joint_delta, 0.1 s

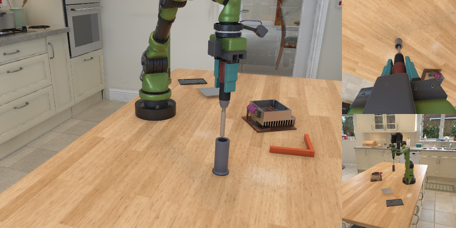R joints 50 32 5 61 -36 105 58, 338 -369 255, 0 0 -100, -68 73 0, 35. Camera 464 -1164 485, -30 88 -36, 95 32 0

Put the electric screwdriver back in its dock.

R499501501525516463520466
